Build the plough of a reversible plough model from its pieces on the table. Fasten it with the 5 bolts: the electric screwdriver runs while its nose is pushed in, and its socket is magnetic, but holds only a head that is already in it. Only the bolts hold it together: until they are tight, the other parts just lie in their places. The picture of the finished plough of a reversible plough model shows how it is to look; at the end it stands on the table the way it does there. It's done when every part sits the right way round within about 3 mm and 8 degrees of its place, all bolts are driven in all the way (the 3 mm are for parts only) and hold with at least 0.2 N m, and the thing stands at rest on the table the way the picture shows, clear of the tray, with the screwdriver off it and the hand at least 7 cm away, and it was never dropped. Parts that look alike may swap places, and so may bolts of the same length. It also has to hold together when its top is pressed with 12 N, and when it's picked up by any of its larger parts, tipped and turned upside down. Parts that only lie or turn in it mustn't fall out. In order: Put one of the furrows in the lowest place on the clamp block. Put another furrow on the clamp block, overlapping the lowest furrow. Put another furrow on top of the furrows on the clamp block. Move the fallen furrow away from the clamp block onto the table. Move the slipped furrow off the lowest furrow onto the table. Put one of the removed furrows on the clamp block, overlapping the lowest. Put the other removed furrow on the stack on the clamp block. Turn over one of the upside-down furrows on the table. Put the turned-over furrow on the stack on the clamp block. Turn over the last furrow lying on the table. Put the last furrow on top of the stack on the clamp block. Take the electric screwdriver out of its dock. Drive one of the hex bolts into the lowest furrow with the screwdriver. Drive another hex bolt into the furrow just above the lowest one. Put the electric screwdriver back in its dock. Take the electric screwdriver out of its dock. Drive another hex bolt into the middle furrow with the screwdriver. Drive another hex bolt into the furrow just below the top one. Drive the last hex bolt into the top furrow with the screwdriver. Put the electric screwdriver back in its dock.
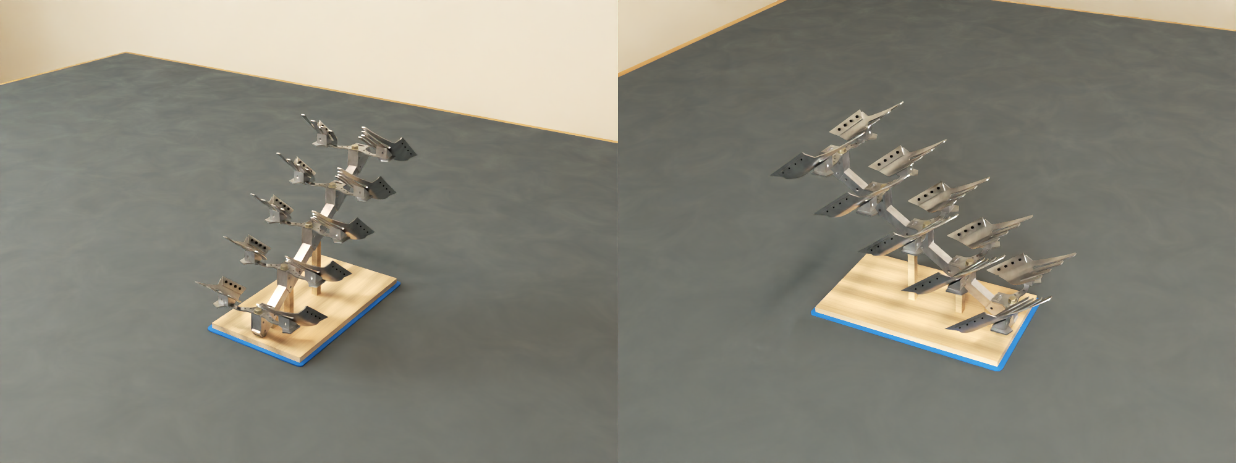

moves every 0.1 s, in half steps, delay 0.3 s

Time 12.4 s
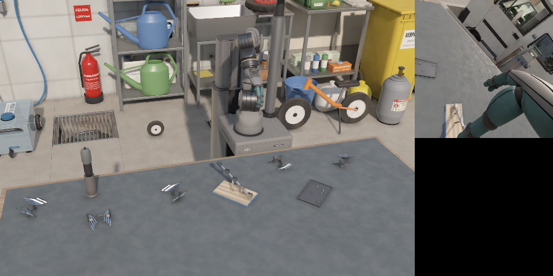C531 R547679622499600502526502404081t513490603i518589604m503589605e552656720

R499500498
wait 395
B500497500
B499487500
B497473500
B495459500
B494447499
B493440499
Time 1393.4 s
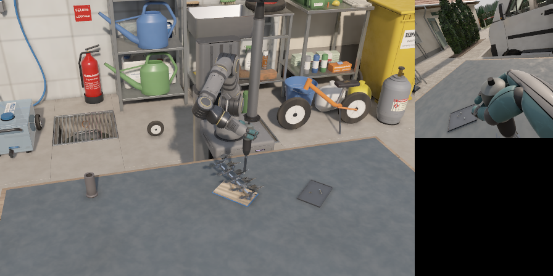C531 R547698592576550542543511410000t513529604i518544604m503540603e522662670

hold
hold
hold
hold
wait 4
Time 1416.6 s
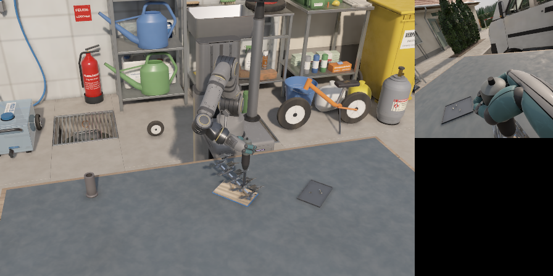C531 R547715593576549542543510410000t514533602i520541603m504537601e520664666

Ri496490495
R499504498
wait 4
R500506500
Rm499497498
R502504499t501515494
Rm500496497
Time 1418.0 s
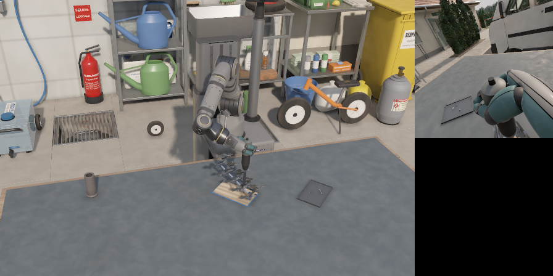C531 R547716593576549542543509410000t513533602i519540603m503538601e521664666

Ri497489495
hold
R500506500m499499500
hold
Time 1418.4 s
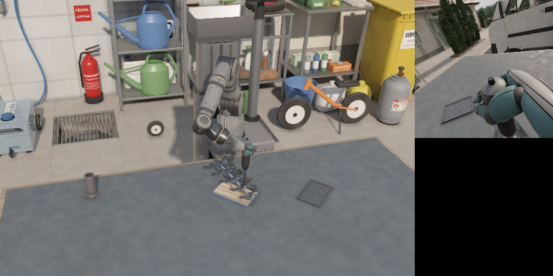C531 R547716593576549542543510410000t514533602i519540603m504536600e520664666

R500504500m499499499
Ri498488494m500496497
R499504498
hold
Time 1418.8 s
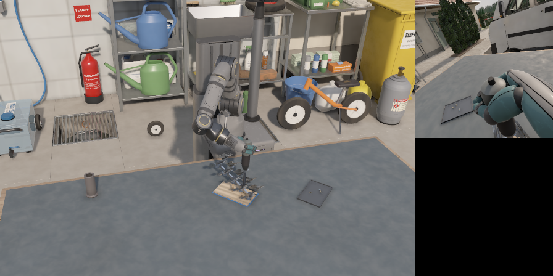C531 R547716593576549542543510410000t514533602i519541603m504537601e520664666

Ri500489495
Ri501490495
Ri500489495
Re490500503
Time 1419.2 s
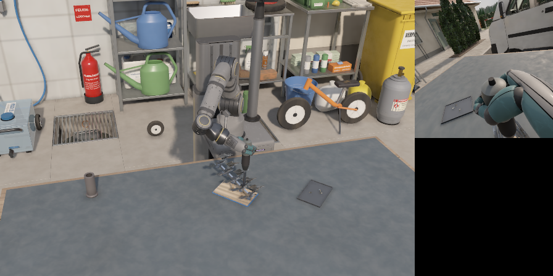C531 R547716593576549542544509410000t513533602i516541603m504536600e520664666

hold
Rt503524488i497483490m500494496
Rt503525487i496482489m501493495
R499506498t503525487
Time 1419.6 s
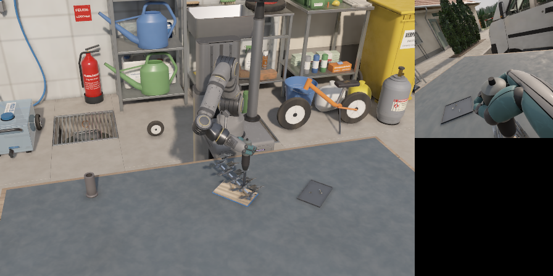C531 R547716593576549542544509410000t514533602i519541603m504536600e520664666

Rm500494496
hold
hold
hold
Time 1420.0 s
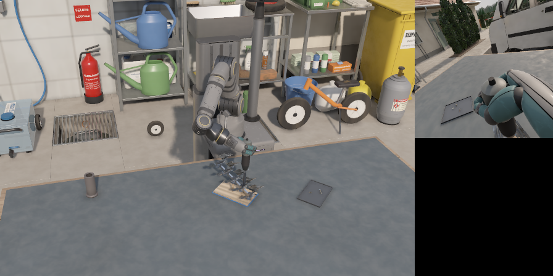C531 R547716593576549542544509410000t513534601i517540603m504536600e519664667

hold
hold
R500506500
hold
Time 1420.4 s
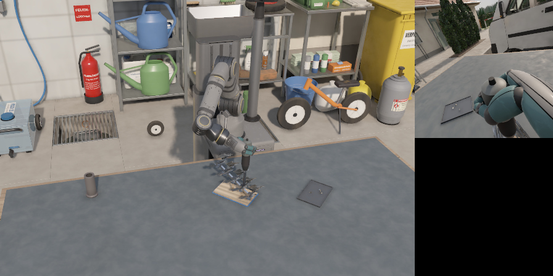C531 R547716593576549542544509410000t513534601i517540603m504535600e519664667

hold
R498506499
hold
Rm500495497
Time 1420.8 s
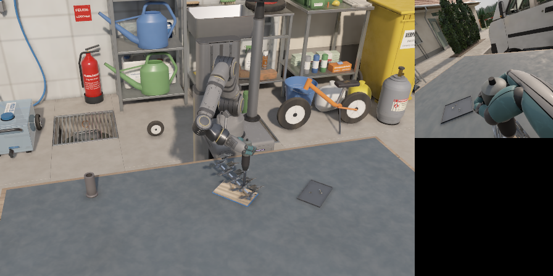C531 R547716593576549542543509410000t513534601i517540603m504535600e519664667

hold
hold
hold
hold
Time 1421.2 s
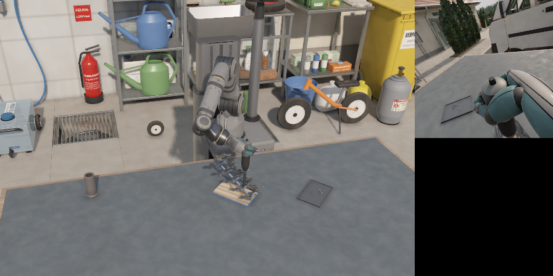C531 R547717593576549542544509411000t513534601i517540603m504535600e519664666

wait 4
Ri499481489
Rt502518492i499486493m500497498
R499504498t501511496i499491496m500499500
Rt500507498i500493497m500500501
Rt500505499i500495498m500501501
Rt500503500i501496499
Rt499502500m500501500
R500498500t499502500i500497499m500501501
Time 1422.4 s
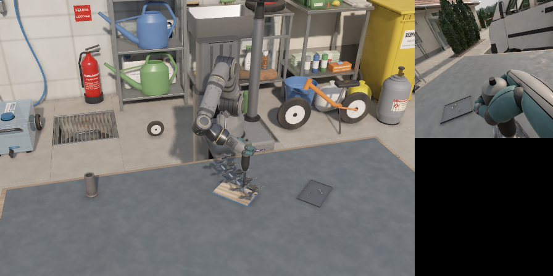C531 R547716593576549542544509410000t513533601i516542603m504536601e519664666

R500486500m500501501
R500482500t499503500m500501501
Rt500503500i500497499
R500488500
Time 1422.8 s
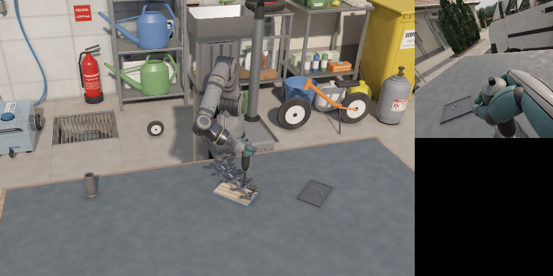C531 R547716593576549542543509410000t513530603i517543604m504538601e519664666

Rt502504499i500496499m499502501
hold
Rt502504499
Rt502503499
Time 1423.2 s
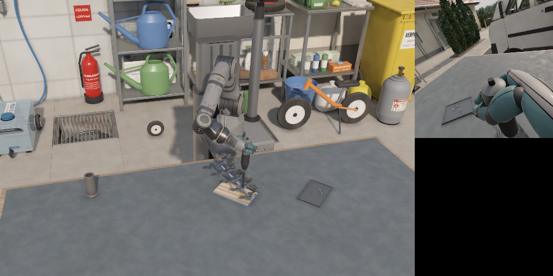C531 R547714593576549542543510410000t512529603i517544604m504539602e519664667

hold
hold
hold
Rt500503500
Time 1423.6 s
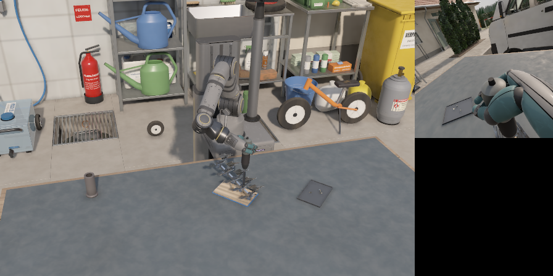C531 R547714593576548542543510410000t513530603i518544604m503540603e519664667

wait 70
R500494500
R500488500
R500476500
R499468498
R501462498
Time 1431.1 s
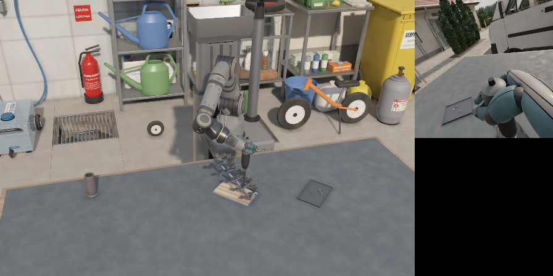C531 R547714593577548542543510410001t513529603i518544604m503540603e519664667

R502462499
R504466499
R502472499
R501480498
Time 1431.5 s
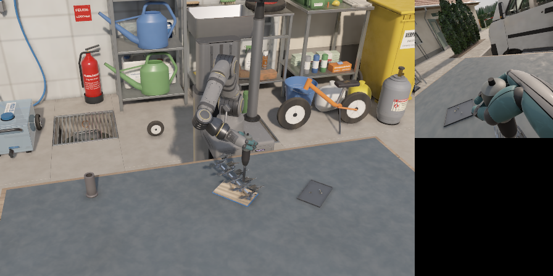C531 R547710593576549542543510410001t513529603i518544604m503540603e520663668

hold
Ri500496499
hold
hold
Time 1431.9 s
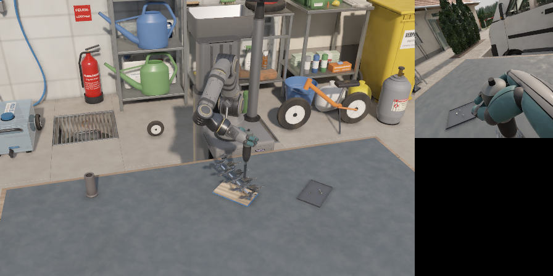C531 R547705593576549542543510410001t513529603i518544604m503540603e520663669

Ri499495498
hold
hold
hold
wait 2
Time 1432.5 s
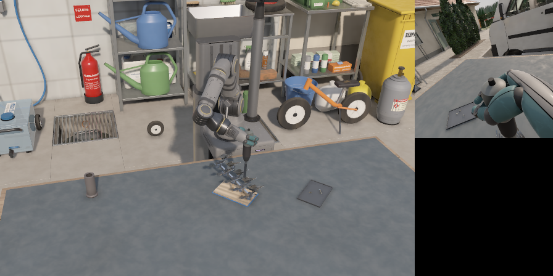C531 R547705593577548542543510410001t513529603i517544604m503540603e520663669

hold
Rt500504499
Ri500497499
hold
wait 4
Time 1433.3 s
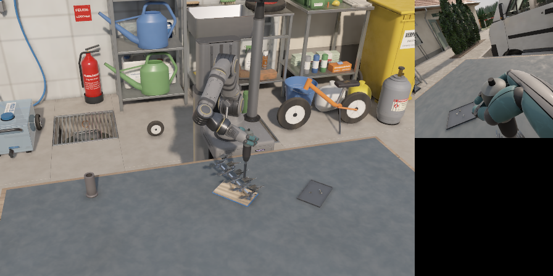C531 R547705593577548542543510410000t513529603i517544604m503540603e520663669

hold
hold
hold
hold
Rt501503499
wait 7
Ri500496499
hold
hold
hold
Ri499495498
hold
hold
hold
hold
hold
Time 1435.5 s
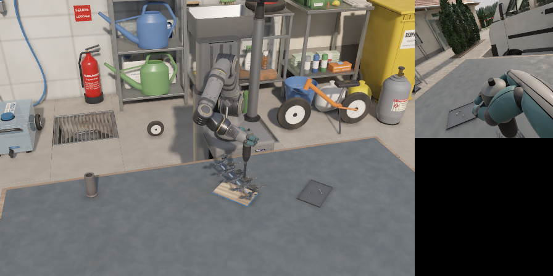C531 R547705593577548542543510410000t513530603i517543604m503540603e520663669

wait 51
Rt501502500
hold
hold
hold
hold
Rt501504499
hold
hold
hold
hold
hold
hold
hold
hold
hold
hold
Rt500502500
hold
hold
Rt501503500
hold
Rt501504499
hold
hold
hold
hold
hold
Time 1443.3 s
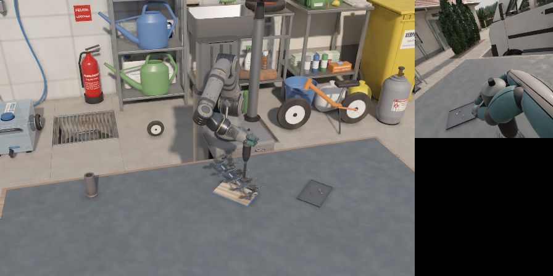C531 R547705593577548542543510410000t512529603i517543604m503540603e520663669

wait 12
Rt500503500
hold
hold
R500494500
R500488500
R500476500
R498460501
R496442501t501504499
R494426500500502500500
R482420495500506500500
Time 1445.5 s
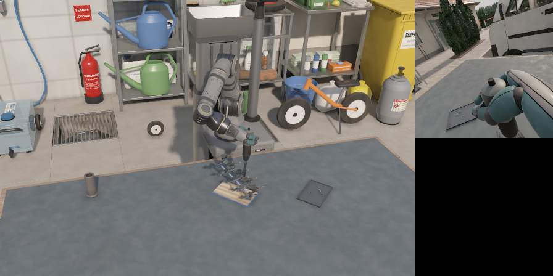C531 R547704593577549542543510410001t512529604i517543604m503540603e520663670

R466424489500512500500
R441440483500520500500
R421460476499528498500
R403476471499536498500
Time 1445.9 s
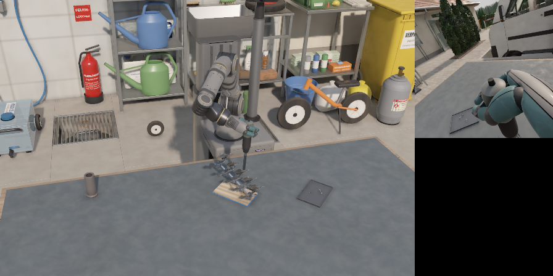C531 R547694593577548542543510410000t512529603i517543604m503540603e521662671

R390488468499540498500
R385492468499544498500
R381494467499544498500
R380496465501544498500
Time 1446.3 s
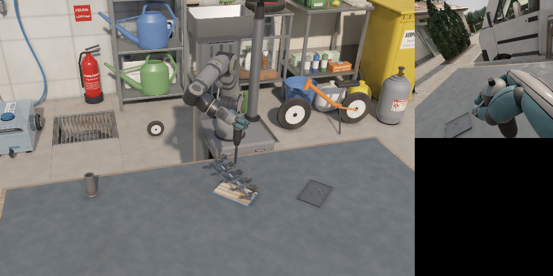C531 R536686589582548531530510405000t513529603i517543604m503540603e519662672

R380498465501544498500
R391498468502542499500
R405498472500536500500
R428498479500530500500
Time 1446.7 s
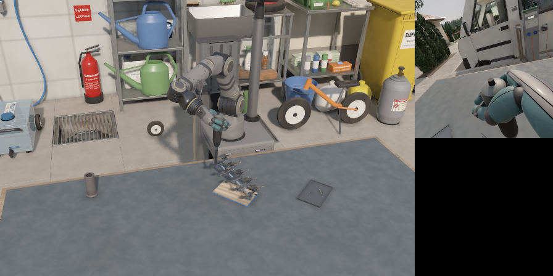C531 R518685583588547511508510401000t513529603i517543604m503540603e515663671

R446498484500522500500
R466498491
hold
hold
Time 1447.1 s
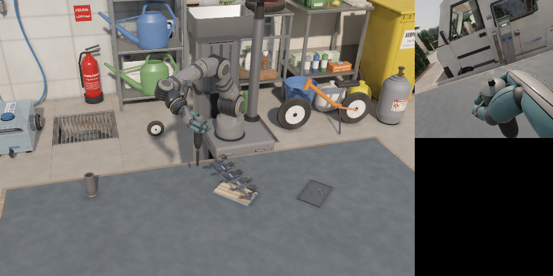C531 R502685577589546493487510401000t513529603i517543604m503540603e511665669

hold
hold
hold
hold
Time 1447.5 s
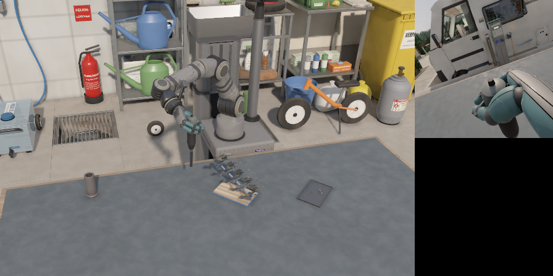C531 R497685576588546488482510402000t513529603i517543604m503540603e510666669

hold
B499497500
B496490500
B492480500
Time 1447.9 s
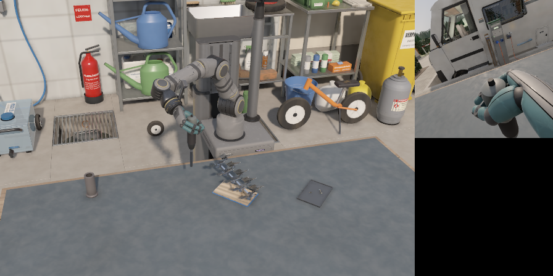C531 R497685576588546488482510402000t513529603i517543604m503540603e510666669

B488471500
B484462500
B481454500
B478447500
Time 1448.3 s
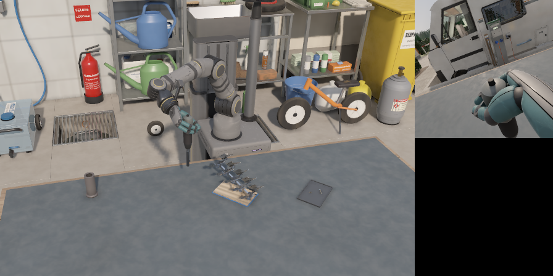C531 R492685577588546488482510402000t513529603i517543604m503540603e506666669

B476442500
B474437501
B473434501
B473433500
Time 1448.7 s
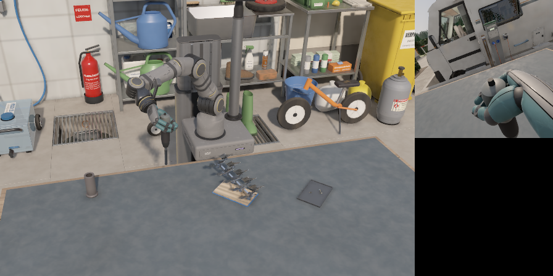C531 R471685579588546488482510402000t513529603i517543604m503540603e487666671

B473433500
B473435500
B474438500
B476442500
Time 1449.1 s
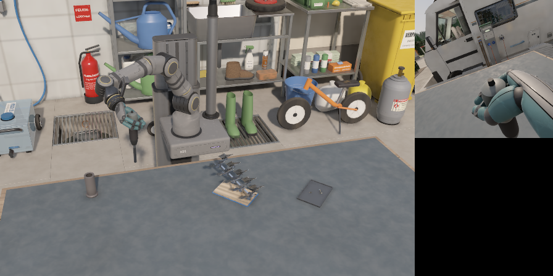C531 R442685582588546488482510402000t513529603i517543604m503540603e458666674

B479448501
B482455501
B485463500
B488472500
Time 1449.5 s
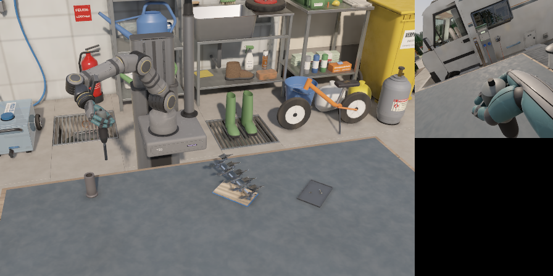C531 R415685585588546488482510402000t513529603i517543604m503540603e431666678

B492481500
hold
hold
hold
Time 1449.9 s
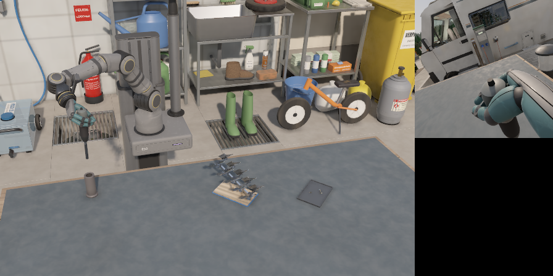C531 R400685587588545488482510402000t513529603i517543604m503540603e414666679

hold
hold
hold
hold
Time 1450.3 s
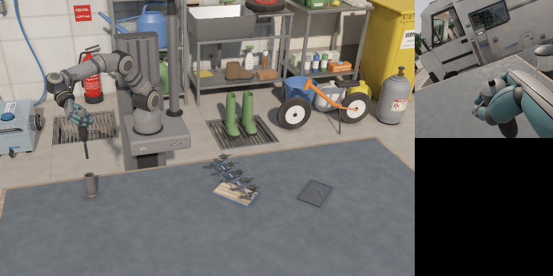C531 R399685587588546488482510402000t513529603i517543604m503540603e411666680

hold
hold
hold
hold
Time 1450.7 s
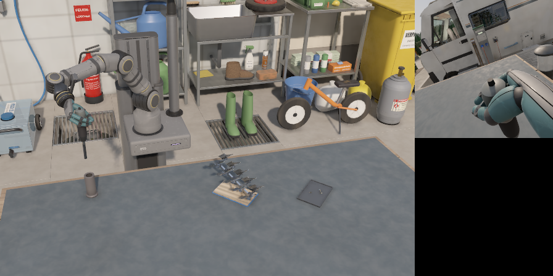C531 R399685587588546488482510402000t513529603i517543604m503540603e411666680

hold
hold
hold
hold
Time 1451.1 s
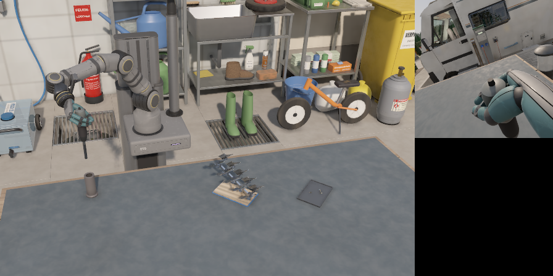C531 R399685587588546488482510402000t513529603i517543604m503540603e411666680

R500500500
R500508500
R499520502
R497536503
R495548504
R495558504
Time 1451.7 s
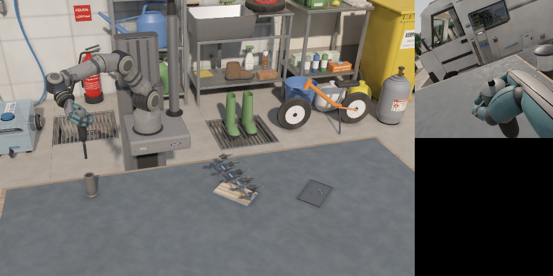C531 R399686587588546488482510402000t513529603i517543604m503540603e411666680

R495558504
R497548503
R499534502
hold
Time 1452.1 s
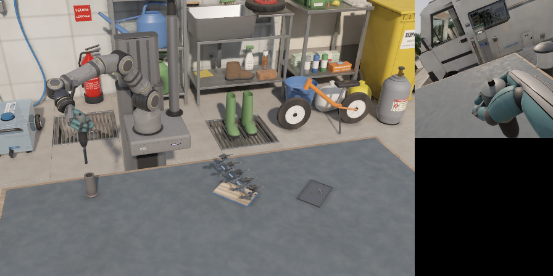C531 R398692587588545488482510402000t513529603i517543604m503540603e411666680

hold
R500502500i500497499
hold
hold
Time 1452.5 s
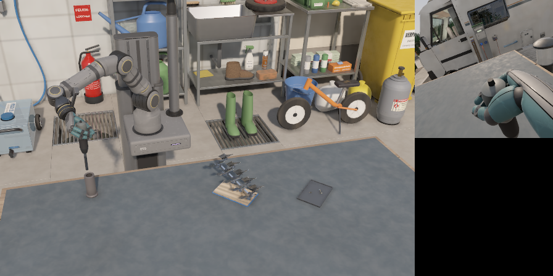C531 R398699588588545488482510402000t513529603i517543604m503540603e411666679

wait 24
Rt501503499
hold
hold
hold
hold
hold
hold
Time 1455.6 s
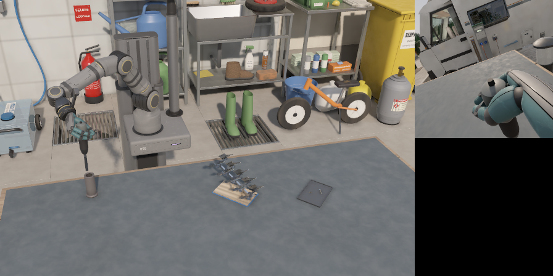C531 R398700588588546488482510402000t513530603i517543604m503540603e411666679

hold
hold
hold
Rt501502500
hold
hold
hold
hold
Ri500496498
hold
hold
Rt501503499
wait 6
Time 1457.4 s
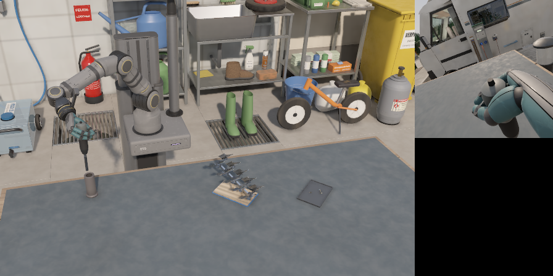C531 R398700588588546488482510402000t513530603i518543604m503540603e411666679

hold
hold
hold
hold
Ri500498500
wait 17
Ri499496498
hold
hold
hold
hold
hold
hold
hold
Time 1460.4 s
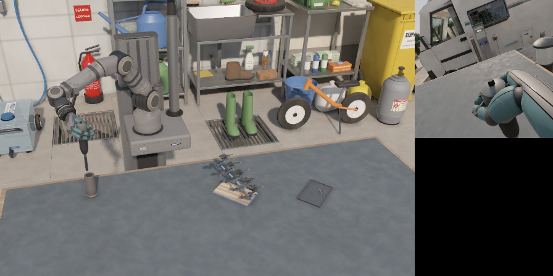C531 R398700588588546488482510402000t513530603i517542603m503540603e411666679

Ri500498500
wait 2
R500500500t500502500
R499506498500500500500
R501516498501500498500
R501524496
R501532496501500498500
R501536496
R501542498
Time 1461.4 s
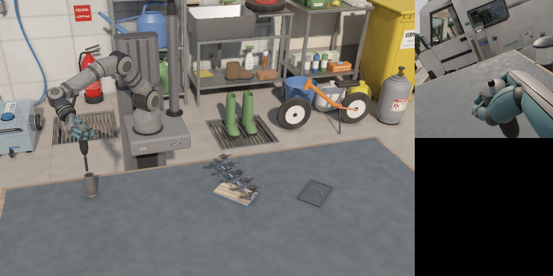C531 R398701588588545489482510402000t513529603i517543604m503540603e410666679

R502548499
R500556500
R500564500
R500568500
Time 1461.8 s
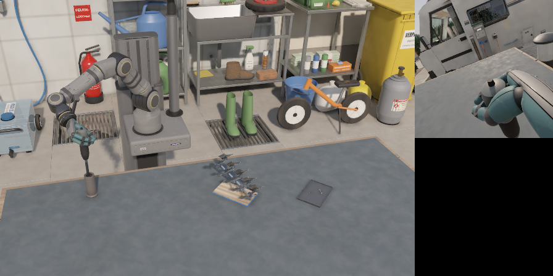C531 R398706587589544489482511402000t513529603i517543604m503540603e410667677

R501566502
R501556502
R501542502
R502526499
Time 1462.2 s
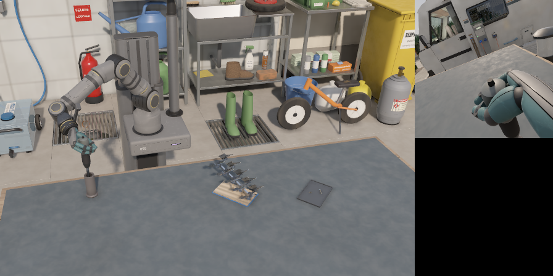C531 R398716587589544489482511402000t513529603i517543604m503540603e408669676

Ri500496498
hold
hold
hold
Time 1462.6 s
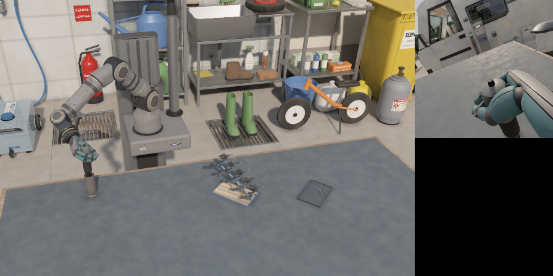C531 R398724587589544489482511402000t513529603i517543604m503540603e407671674

Rt501503499
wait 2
R500502500
R501508502t501502500
R501512502
R501512502
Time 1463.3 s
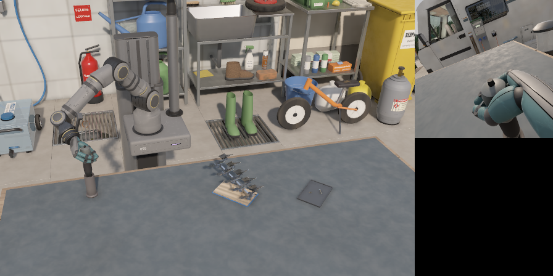C531 R399724587589544489482511402000t513530602i518542603m503540603e407671674

R500512500t501503500
R500510500
hold
R500498500
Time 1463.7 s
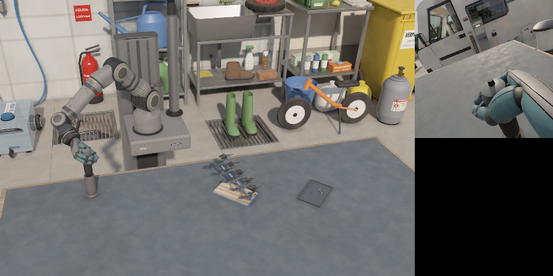C531 R399726587589544489482511402000t513529603i518542603m503540603e406671673

hold
Rt500503499
hold
hold
